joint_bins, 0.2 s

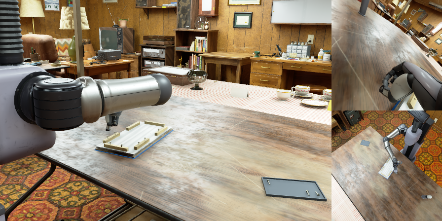R joints 89 12 76 86 72 40 -131, 494 178 11, -13 16 -98, 76 65 0, 0, tips 15 34 90, 16 44 91, 6 37 59, -8 34 53. Torso joints 652. Base. Camera -304 -733 438, 76 59 -27, 62 -79 1

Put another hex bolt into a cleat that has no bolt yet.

126 128 127 127 126 125 129 2 128 128 128 128 128 128 128 128 128 128 128 128 128 128 128 128
